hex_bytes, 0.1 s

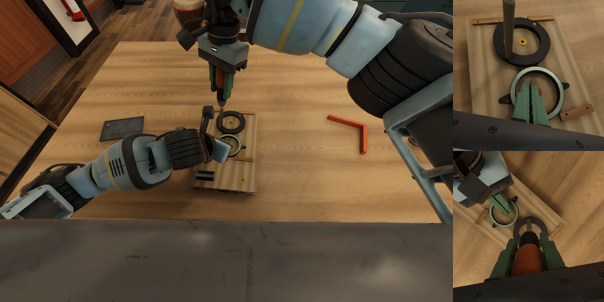R -16 284 363, -6 99 -8, -73 1 68, 36. L -11 427 286, 34 75 57, 86 -1 -51, 2. Base. Camera 476, 0 86 52, 100 0 0

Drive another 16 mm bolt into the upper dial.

7F88097FF81480A682FEF800800800800800800FFF800800800
